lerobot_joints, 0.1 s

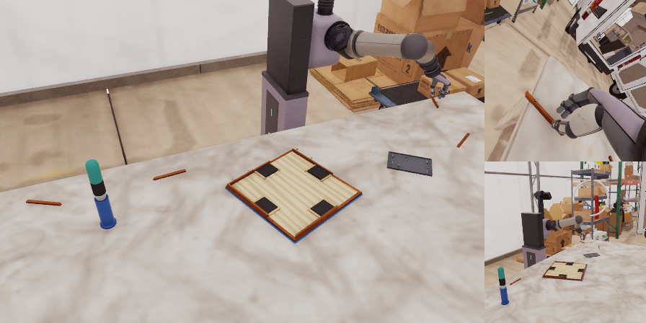R joints 145 69 16 123 -129 -54 88, 464 -293 41, -1 1 -100, 91 -41 -1, 12, tips 13 27 105, 20 51 105, 5 52 106, -9 34 56. Torso joints 663. Base. Camera -853 -1494 914, 27 74 -61, 94 -35 0
{"j1.pos": 144.7, "j2.pos": 68.8, "j3.pos": 15.8, "j4.pos": 122.9, "j5.pos": -128.6, "j6.pos": -54.3, "j7.pos": 88.3, "grip.pos": 14, "thumb_x.pos": 13.1, "thumb_y.pos": 27.2, "thumb_z.pos": 104.7, "index_x.pos": 19.9, "index_y.pos": 51.1, "index_z.pos": 104.8, "middle_x.pos": 5.1, "middle_y.pos": 51.8, "middle_z.pos": 105.7, "ring_x.pos": -8.7, "ring_y.pos": 33.8, "ring_z.pos": 55.5, "t1.pos": 662.5, "forward.pos": 0.0, "left.pos": 0.0, "turn_left.pos": 0.0}

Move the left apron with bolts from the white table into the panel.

{"j1.pos": 139.9, "j2.pos": 65.8, "j3.pos": 18.3, "j4.pos": 122.4, "j5.pos": -130.2, "j6.pos": -53.3, "j7.pos": 92.9, "grip.pos": 15, "thumb_x.pos": 12.8, "thumb_y.pos": 27.0, "thumb_z.pos": 105.0, "index_x.pos": 19.9, "index_y.pos": 51.1, "index_z.pos": 104.8, "middle_x.pos": 5.1, "middle_y.pos": 52.1, "middle_z.pos": 105.8, "ring_x.pos": -8.7, "ring_y.pos": 33.8, "ring_z.pos": 55.6, "t1.pos": 662.5, "forward.pos": 0.1, "left.pos": -0.1, "turn_left.pos": 0.0}
